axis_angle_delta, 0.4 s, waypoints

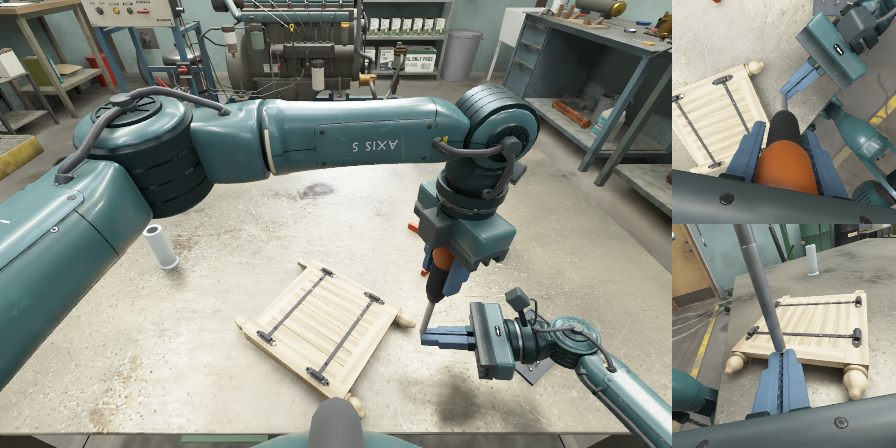R 385 -157 96, 17 96 -24, 98 -18 0, 2. L 386 -143 260, 0 -1 -100, -93 -37 0, 37. Base. Head 0 41. Camera 114 0 587, 75 0 -66, 0 -100 0

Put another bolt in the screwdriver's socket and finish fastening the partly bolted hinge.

right position: 0.0 0.0 0.2; rotation: 0.97 -0.22 0.04 0.2; gripper: 0.0
left position: 0.1 0.0 0.0; rotation: 0.00 0.00 -1.00 32.6; gripper: 2.7
